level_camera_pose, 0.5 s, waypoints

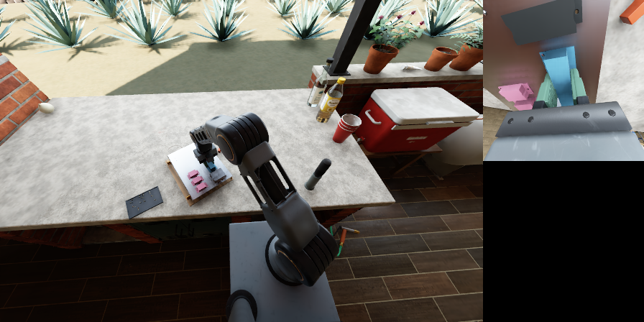R -168 663 475, 0 100 0, 81 0 59, 25. Base. Head -4 54. Camera 716, 0 81 59, 100 0 0
R458666369500600500581500559025 B500500500 E500500

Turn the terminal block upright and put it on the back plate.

R458666369500600500581500558054 E499500
